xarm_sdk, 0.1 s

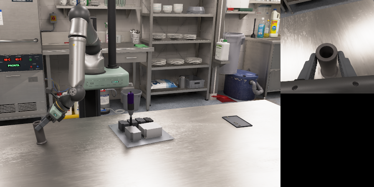R 497 -319 85, -14 -74 -66, -98 19 0, 41. Base. Camera 1755 -285 595, -90 31 -29, 32 95 2
arm.set_servo_cartesian([497.1, -318.5, 85.4, 179.8, -48.6, -100.7])
arm.set_gripper_position(314)
base.move(0.0, 0.0, 0.0)

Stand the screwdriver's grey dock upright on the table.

arm.set_servo_cartesian([498.3, -318.2, 84.9, 179.9, -51.3, -100.8])
arm.set_gripper_position(236)
